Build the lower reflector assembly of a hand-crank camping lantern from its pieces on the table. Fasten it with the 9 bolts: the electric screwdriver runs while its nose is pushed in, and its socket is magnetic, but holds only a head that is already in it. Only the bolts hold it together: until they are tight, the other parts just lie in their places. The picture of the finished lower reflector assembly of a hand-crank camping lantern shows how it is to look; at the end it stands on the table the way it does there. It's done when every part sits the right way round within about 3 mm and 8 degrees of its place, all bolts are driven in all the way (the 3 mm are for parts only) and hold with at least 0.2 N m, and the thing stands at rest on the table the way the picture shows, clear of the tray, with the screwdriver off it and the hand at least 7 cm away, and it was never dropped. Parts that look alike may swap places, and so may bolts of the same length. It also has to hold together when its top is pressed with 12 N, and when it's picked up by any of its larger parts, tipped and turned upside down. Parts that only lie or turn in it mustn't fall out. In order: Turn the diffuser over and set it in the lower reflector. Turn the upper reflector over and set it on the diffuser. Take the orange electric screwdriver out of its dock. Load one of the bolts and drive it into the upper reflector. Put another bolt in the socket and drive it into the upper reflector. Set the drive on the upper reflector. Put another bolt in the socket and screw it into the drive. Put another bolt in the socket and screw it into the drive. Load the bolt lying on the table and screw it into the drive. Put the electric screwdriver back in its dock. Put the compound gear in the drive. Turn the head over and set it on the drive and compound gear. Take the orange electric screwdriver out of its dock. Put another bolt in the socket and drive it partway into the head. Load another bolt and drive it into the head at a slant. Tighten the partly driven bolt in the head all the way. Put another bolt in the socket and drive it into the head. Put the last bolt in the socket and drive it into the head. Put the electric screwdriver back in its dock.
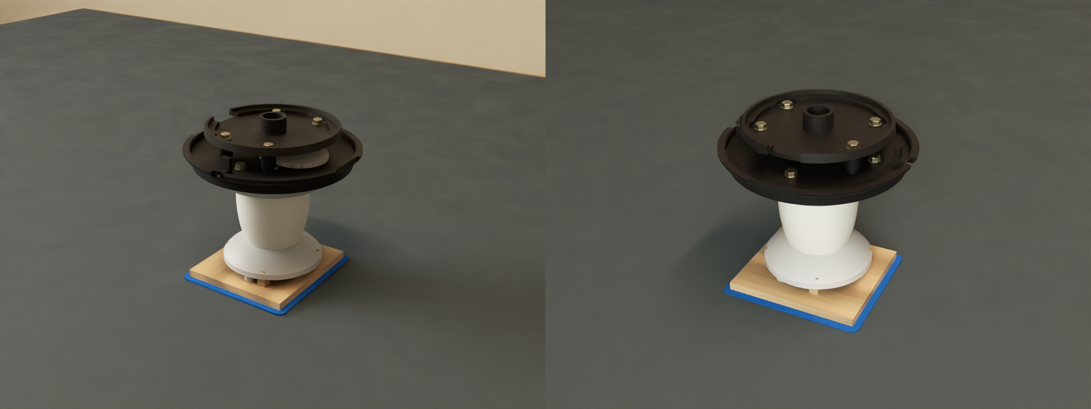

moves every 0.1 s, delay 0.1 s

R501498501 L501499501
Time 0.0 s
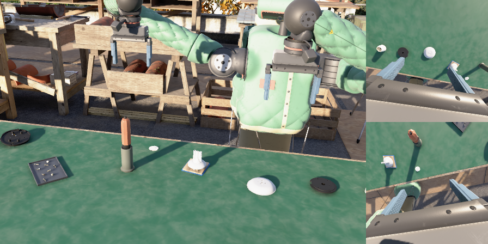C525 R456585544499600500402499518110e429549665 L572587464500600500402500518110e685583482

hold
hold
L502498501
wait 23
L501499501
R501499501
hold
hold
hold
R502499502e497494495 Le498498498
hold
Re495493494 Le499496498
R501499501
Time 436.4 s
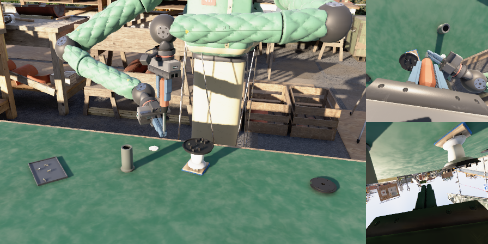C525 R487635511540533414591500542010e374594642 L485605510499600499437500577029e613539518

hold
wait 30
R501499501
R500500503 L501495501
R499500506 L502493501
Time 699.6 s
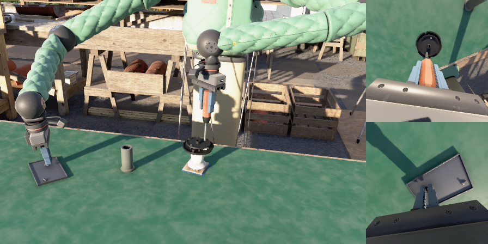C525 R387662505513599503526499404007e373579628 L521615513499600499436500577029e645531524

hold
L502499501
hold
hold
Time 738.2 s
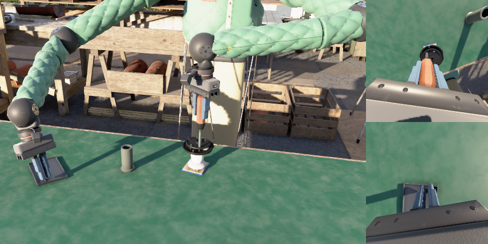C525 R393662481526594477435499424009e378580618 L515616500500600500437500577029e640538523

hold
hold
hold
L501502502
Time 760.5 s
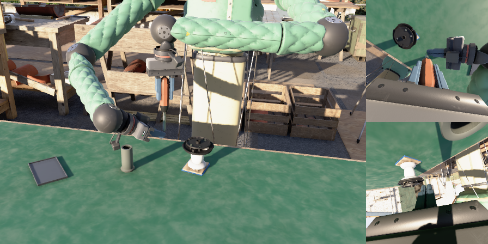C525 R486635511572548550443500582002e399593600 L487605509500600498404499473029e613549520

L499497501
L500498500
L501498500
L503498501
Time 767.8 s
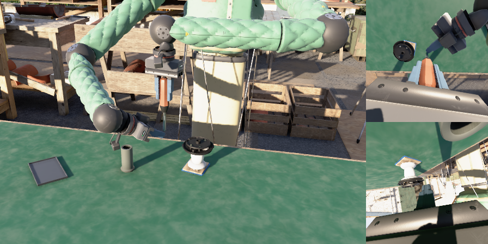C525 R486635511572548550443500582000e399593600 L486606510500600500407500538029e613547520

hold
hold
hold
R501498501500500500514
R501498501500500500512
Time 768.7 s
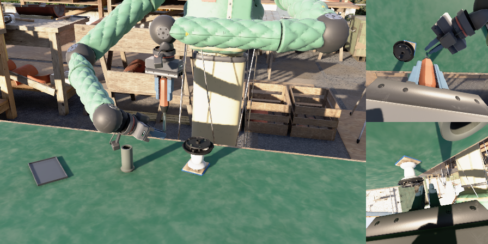C525 R485635511572548550443500582012e399593600 L486605510500600500407500538029e613547520

R495499497499500501500 L502491501500501500500
R490498496498500502500 L505489502500502500500
R484496498496499504500 L510489503499504500500
R480490502493498506500 L517491505499507500500
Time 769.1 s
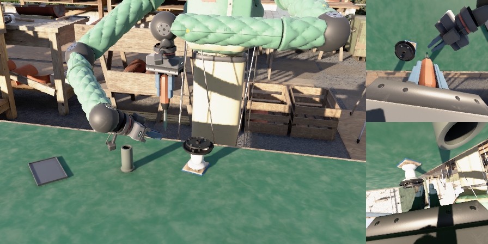C525 R481635509570552549442501582012e397591600 L488602510500600499409500541029e614545520

R477485506491498509500 L524494507500511500500e520497502
R477481509489498511500 L530498509501514501500
R475479511488497512500 L535501509500516500500
R475479510488497512500 L536504509500516500500
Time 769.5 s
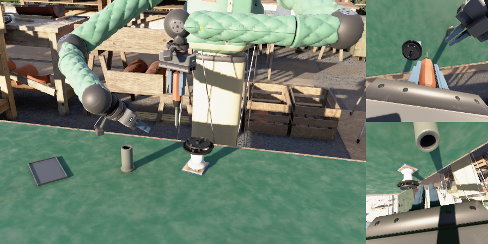C525 R470628513559569542439504579012e387582606 L500602513499600499419500558029e627544521

R474478510488497513500 L534504509500516500500
R474478510488497513500 L529506507500514500500e524501506
R474477509488496513500 L523508506500512500500
R475477510489496513500 L515508504500508500500
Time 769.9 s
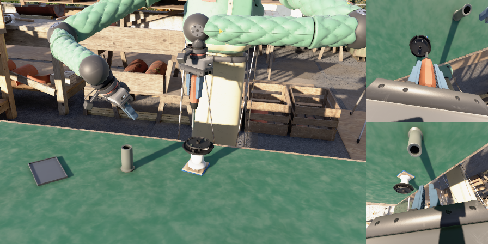C525 R459619517542586530434506575012e377572613 L512605516499600499433500574029e639544524

R475475510489496513500 L510509502500505500500
R475477511489496513500 L504507501
R475477510489496513500 L502504501
R474476509489496514500e487478510 L501501501
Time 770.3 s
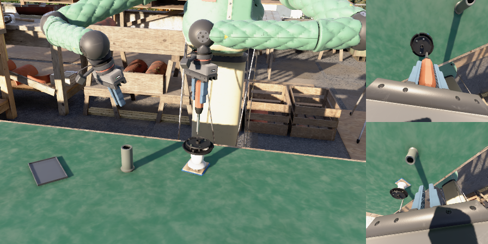C525 R447609521522596516429505570012e369562620 L514609516499600499437500577029e642546525

R475476509490496513500
R477476508491496512500
R482480507493497510500
R488485506495498508500
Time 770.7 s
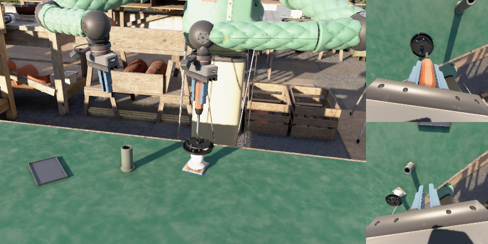C525 R436600524504600503425501566012e363554627 L514610516499600499437500577029e642546525

R494491504497499505500
R497495501
hold
hold
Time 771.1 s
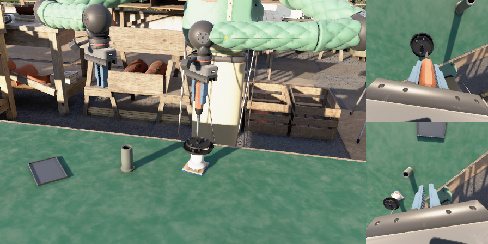C525 R434598525499600501424499565012e362552628 L514610516499600499437500577029e642546525

hold
hold
hold
hold
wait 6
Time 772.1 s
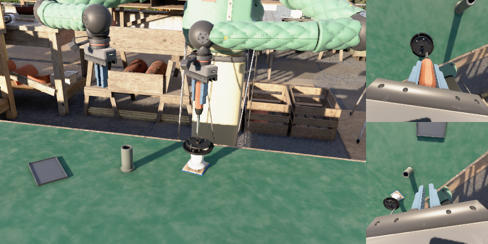C525 R434598525499600501424499565012e362552628 L514610516499600499437500577029e642546525

hold
L500499500
L499502499
L499503499
L500503500
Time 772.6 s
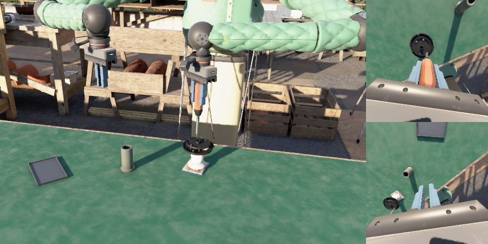C525 R434598525499600501424499565012e362552628 L514611516499600499437500577029e641547525

L501502501
L502501501
L502500501
hold
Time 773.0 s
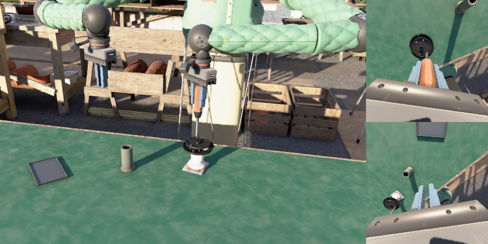C525 R434598525499600501424499565012e362552628 L514613516499600499437500577029e641547525

L501499501
L500499501
L500500501
hold
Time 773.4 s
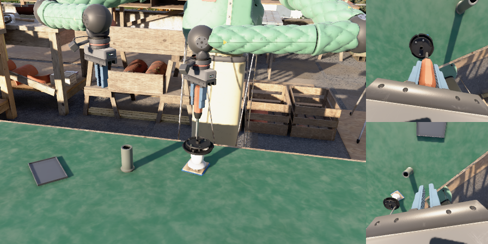C525 R434598525499600501424499565012e362552628 L513613516499600499437500577029e640548525

hold
hold
hold
hold
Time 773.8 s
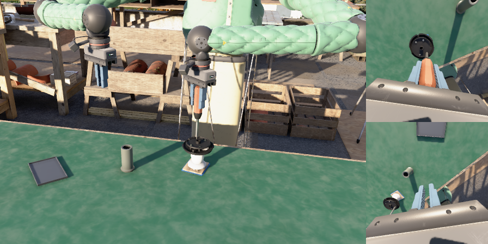C525 R434598525499600501424499565012e362552628 L513613516499600499437500577029e640548525

hold
L501499501
L501501501
L501503501
L501503501
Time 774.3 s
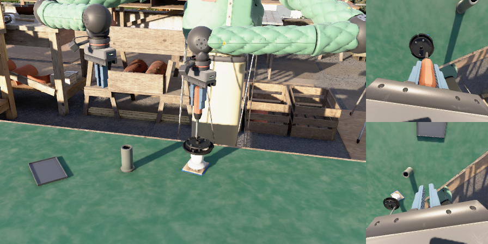C525 R434598525499600501424499565012e362552628 L514614516499600499437500577029e640548525

L501502501
L501503501
L501503501
L501503500
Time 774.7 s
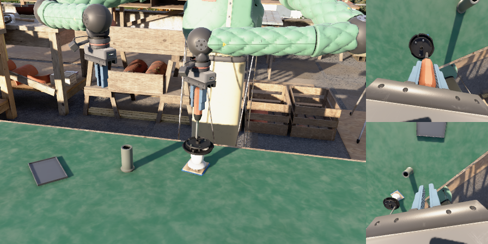C525 R434598525499600501424499565012e362552628 L514615516499600499437500577029e640549525

hold
L501502501
hold
hold
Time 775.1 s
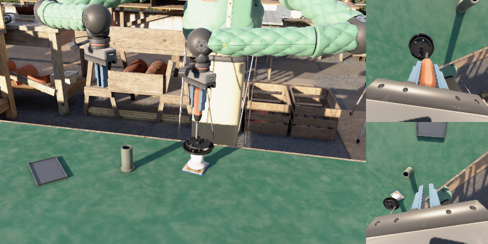C525 R434598525499600501424499565012e362552628 L514615515500600500437500577029e640549525

L501503501
hold
L501502501
hold
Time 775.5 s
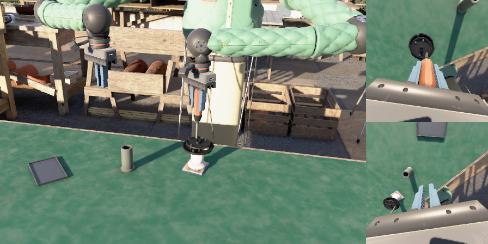C525 R434598525499600501424499565012e362552628 L514615515500600500437500577029e640549525

hold
hold
L501503501
hold
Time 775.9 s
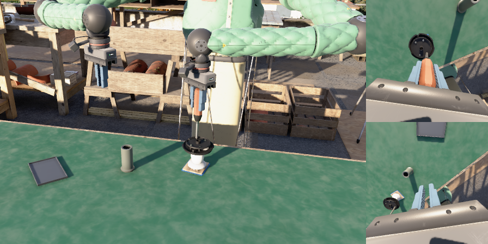C525 R434598525499600501424499565012e362552628 L514615515500600500437500577029e640549525

hold
hold
hold
hold
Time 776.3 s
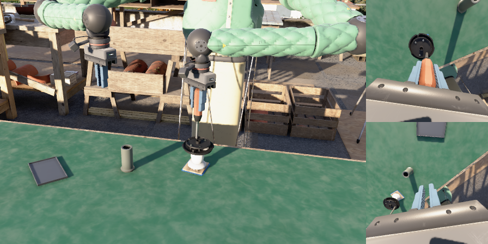C525 R434598525499600501424499565012e362552628 L514615516499600500437500577029e640549525

hold
hold
hold
hold
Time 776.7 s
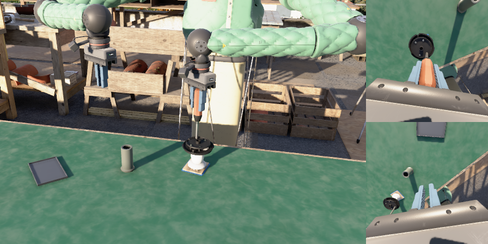C525 R434598525499600501424499565012e362552628 L514616516500600500437500577029e640549525

hold
hold
hold
L501503501
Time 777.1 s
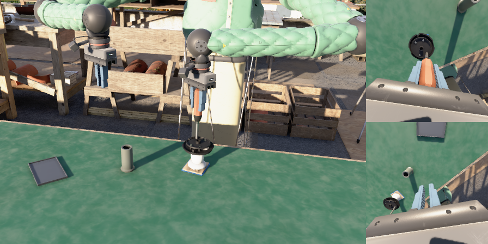C525 R434598525499600501424499565012e362552628 L514616516499600500437500577029e640549525

hold
hold
hold
hold
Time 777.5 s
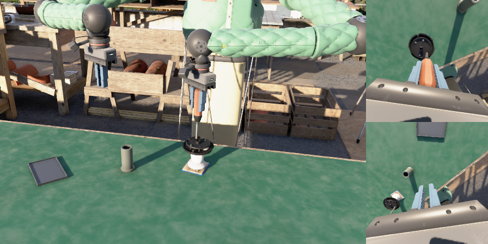C525 R434598525499600501424499565012e362552628 L514616516499600500437500577029e640549525

hold
hold
hold
hold
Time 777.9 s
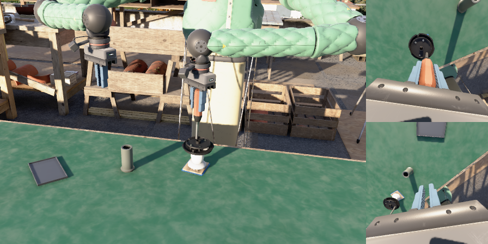C525 R434598525499600501424499565012e362552628 L514616515500600500437500577029e640549525

L501503501
hold
hold
L501501501
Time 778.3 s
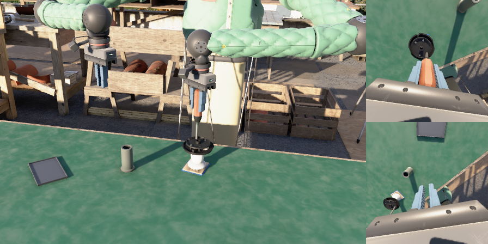C525 R434598525499600501424499565012e362552628 L514616515499600500436500577029e640549525

L501499501
L501498501
L501498502
L501498502
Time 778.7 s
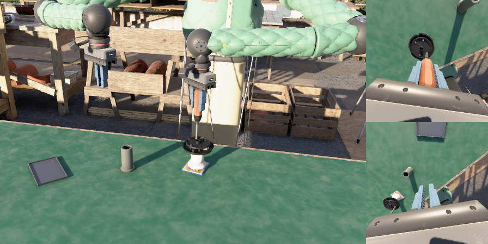C525 R434598525499600501424499565012e362552628 L514615516499600500436500577029e640549525

hold
hold
hold
hold
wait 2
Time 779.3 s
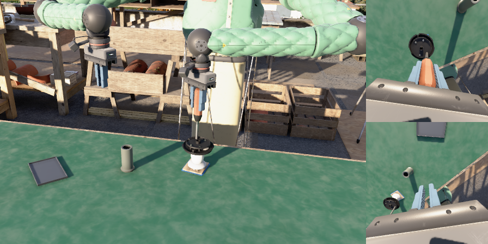C525 R434598525499600501424499565012e362552628 L514615516499600499437500577029e640549525

L502499500501500502500
L503499498503500503500e502502501
L505500496505500505500
L506500494507500506500
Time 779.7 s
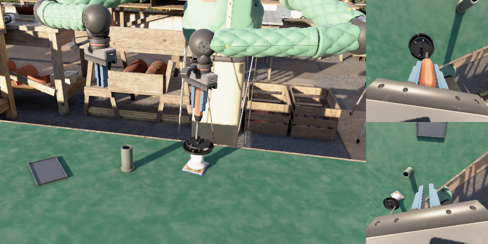C525 R434598525499600501424499565012e362552628 L515615514496600504437494577029e643549526

L508501492510500508500
L508502490511500509500
L509503490511500510500
L509503490512500511500
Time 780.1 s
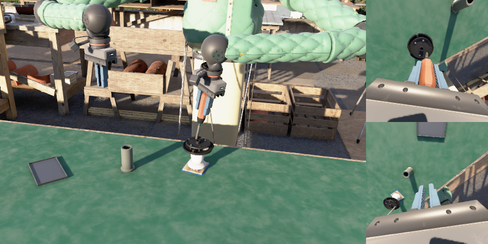C525 R434598525499600501424499565012e362552628 L518616510483596520439474574029e650554530

L509504491511500511500
L508504492510500510500
L506503494508500508500
L505500495506500506500
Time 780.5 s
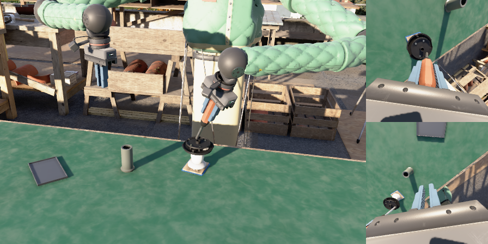C525 R434598525499600501424499565012e362552628 L521618506471589535444455569029e655560534

L504495497504500504500
L503490498502500502500
L503487498
L504487498
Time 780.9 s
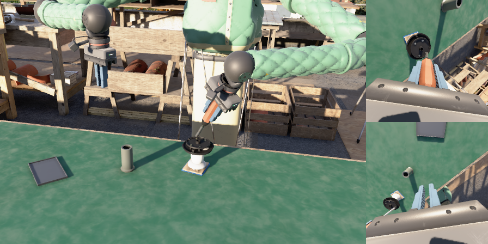C525 R434598525500600501424499565012e362552628 L522615505468587539445450567029e657561535

R502498501 L503489500e495495496
L502493501
L501496501
hold
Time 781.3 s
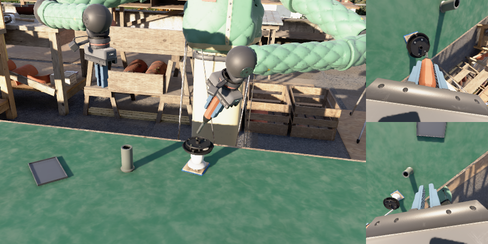C525 R434598525499600501424499565012e362552628 L522613505468587539445450567029e657559534

hold
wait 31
R499498502500499500500 L499496500
R494498504500498500500 L494493500499500499500
R487498508500496500500 L485489500497500497500
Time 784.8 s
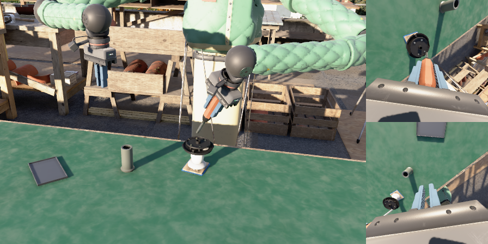C525 R433598526499600501423499564012e361552630 L521612504469587538445451567029e656558533

R478499512500493500500 L475484501495501496500
R469499516500491500500 L465481501494501496500
R462498519500490500500 L459481500493501495500e454486480
R460497521500489500500 L456482499492502495500
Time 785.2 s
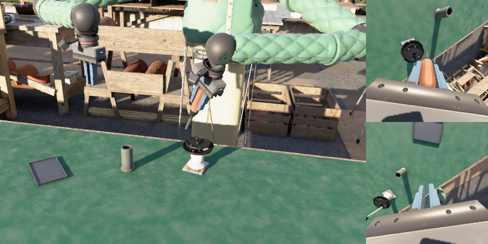C525 R420598532500600501416499554012e357548642 L506605504476592531443461572029e641553526

R461497522500489500500e489486530 L455485499491502494500
R462497522500489500500 L454489500491501494500
R459497523500488501500 L452491500491501494500e439485487
R458498523500488501500 L452495500491502494500
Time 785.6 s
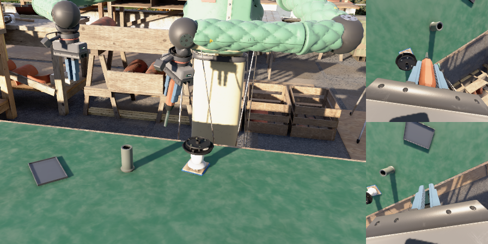C525 R401598542499600501407499538012e352540658 L485601504485597519442476578029e619546520

R459498522500489500500 L452500501491502494500
R462498520500489500500 L454506501491501494500
R468498517500491500500 L457510501491501494500e439494501
R477499514500493500500 L463515500493502495500
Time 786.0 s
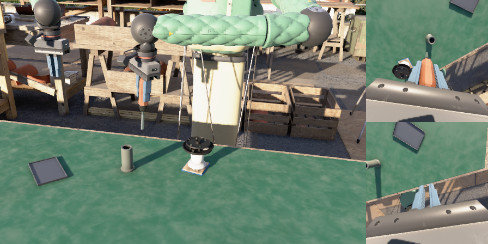C525 R384598551500600500403500522012e350534672 L464604504495600506442492581029e594541519

R486498509500495500500 L471518500495501496500
R492498506 L481524500496501498500
L491526499e477513505
L498529500499500500500
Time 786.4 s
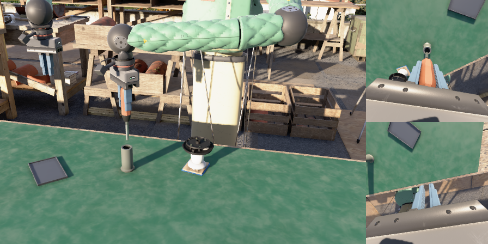C525 R379598553500600501402500518012e350532675 L454615503499600500443500582029e581544521

L501531502
L501530503
L501525502
L501521501
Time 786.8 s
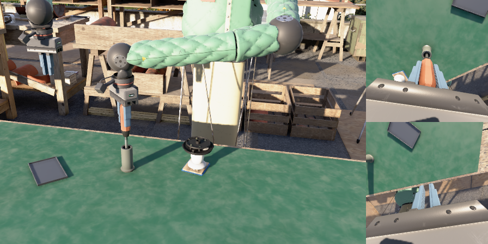C525 R379598553500600501402500518012e350532676 L454629504499600500443500582029e580552523

L501514500e489509504
L501508500
L502503501
L502500501
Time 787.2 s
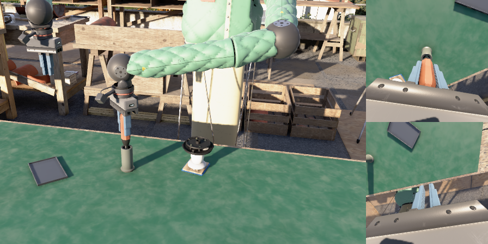C525 R379598553500600501402500518012e350532676 L454634503499600500443500582029e579554523

hold
hold
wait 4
L502498501
L501500502
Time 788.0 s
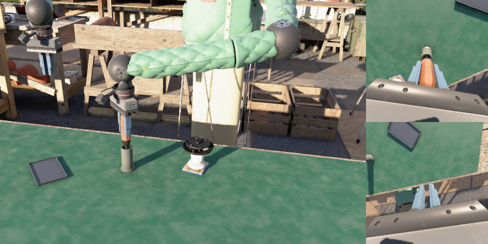C525 R379598553500600501402500518012e350532675 L454634503499600500443500582029e579554523

L501501502
L501501501
L501501501
L501502501
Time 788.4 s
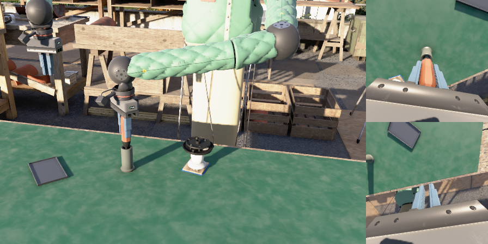C525 R379598553500600501402500518012e350532675 L454636504499600500443500582029e579555524

L502501501
L502501501
L501502500
L501502500
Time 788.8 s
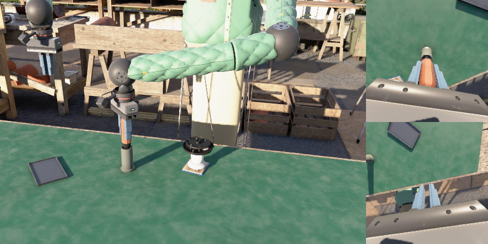C525 R379598553500600501402500518012e350532675 L454638503499600500443500582029e579556524

L501501501
L501501501
L501502501
L501498501
